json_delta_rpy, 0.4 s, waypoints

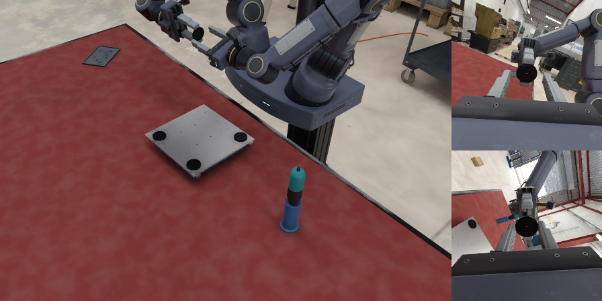R 389 -37 301, -10 99 -3, 23 5 97, 40. L 385 -1 301, 11 -99 3, -95 -9 30, 58. Base. Camera 1029 912 872, -46 -58 -67, -79 62 0

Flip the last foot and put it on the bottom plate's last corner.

{"right": {"position": {"x": 0.1, "y": 0.0, "z": 0.0}, "grip": 0.27}, "left": {"position": {"x": 1.3, "y": -14.5, "z": -0.3}, "rotation": {"roll": 0.1, "pitch": 0.0, "yaw": 0.3}}, "base": {"forward": 0.0, "left": -0.1, "turn_left": 0.0}}
